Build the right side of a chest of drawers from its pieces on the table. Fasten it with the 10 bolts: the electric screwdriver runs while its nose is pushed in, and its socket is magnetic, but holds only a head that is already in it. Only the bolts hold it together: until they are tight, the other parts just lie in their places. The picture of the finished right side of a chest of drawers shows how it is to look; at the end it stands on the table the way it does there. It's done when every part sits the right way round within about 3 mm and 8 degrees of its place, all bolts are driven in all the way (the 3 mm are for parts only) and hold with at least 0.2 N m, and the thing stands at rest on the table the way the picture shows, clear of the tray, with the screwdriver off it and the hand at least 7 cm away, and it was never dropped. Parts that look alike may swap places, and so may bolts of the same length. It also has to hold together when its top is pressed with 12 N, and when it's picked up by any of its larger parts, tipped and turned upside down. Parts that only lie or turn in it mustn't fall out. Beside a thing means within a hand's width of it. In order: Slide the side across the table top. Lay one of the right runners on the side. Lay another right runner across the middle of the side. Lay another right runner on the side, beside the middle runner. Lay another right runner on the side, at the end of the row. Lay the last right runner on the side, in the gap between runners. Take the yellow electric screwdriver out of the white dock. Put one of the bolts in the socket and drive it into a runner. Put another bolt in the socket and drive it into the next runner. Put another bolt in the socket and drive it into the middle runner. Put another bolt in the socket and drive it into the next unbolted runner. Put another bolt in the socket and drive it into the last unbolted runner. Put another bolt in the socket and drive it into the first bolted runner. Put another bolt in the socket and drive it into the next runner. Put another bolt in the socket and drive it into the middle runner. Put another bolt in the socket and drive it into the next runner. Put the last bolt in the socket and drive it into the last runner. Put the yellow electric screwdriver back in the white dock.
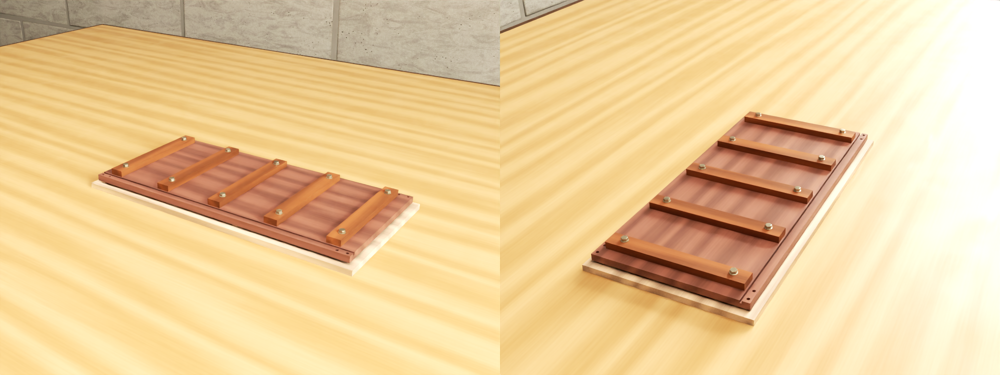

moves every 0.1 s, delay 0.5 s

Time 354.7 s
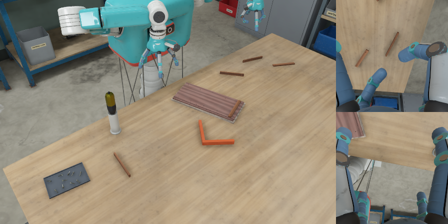C543 R492659487500600500401500488126t500427623i572500623m500572623r428500623e421609479 L606660580500600500400500496028t500521611i596500609m500480611r405500610e614627650

L490539485500469500500
L489539485499469499500
L489538485499469499500
L489537485500469500500e501516481
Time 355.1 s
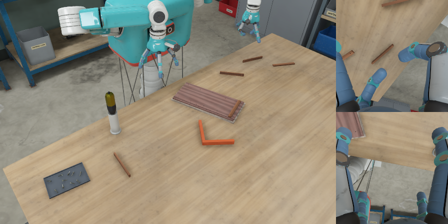C543 R492659487500600500401500488126t500427623i572500623m500572623r428500623e421609479 L602675574500600500409500458028t500521611i596500609m500480611r405500610e615631646

L489535485500471500500
L490534486500473500500
L492531490499479500500
L495526494499485500500
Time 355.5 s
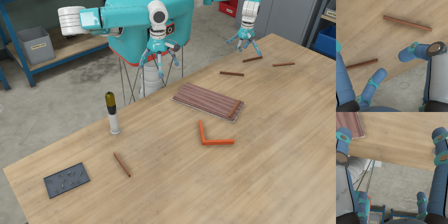C543 R492659487500600500401500488126t500427623i572500623m500572623r428500623e421609479 L598690568500600500433500426028t500521611i596500609m500480611r405500610e617639638

L497518498500492499500
L499510500
L500503500
hold
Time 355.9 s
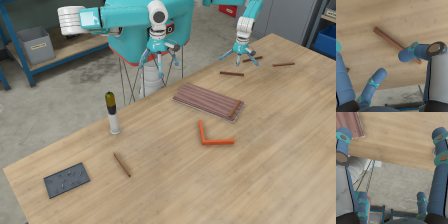C543 R492659487500600500401500488126t500427623i572500623m500572623r428500623e421609479 L593708561500600500474500404028t500521611i596500609m500480611r405500610e617646630

hold
hold
hold
hold
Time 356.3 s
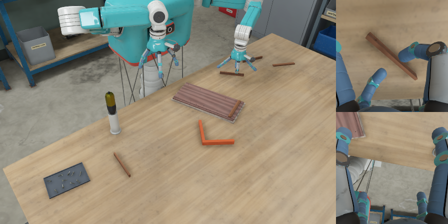C543 R492659487500600500401500488126t500427623i572500623m500572623r428500623e421609479 L592715560500600500484500401028t500521611i596500609m500480611r405500610e617652627

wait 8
L499499502
L496502504500501500500
L493506507499502501500
L491510509499502501500
L491512509500502500500
L494513506
L498512503500501500500
L500508503
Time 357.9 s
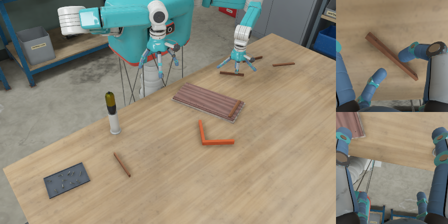C543 R492659487500600500401500488126t500427623i572500623m500572623r428500623e421609479 L592716560500600500483500401028t500521611i596500609m500480611r405500610e617652628

L500503505
L500498505
L500496505
L500496505
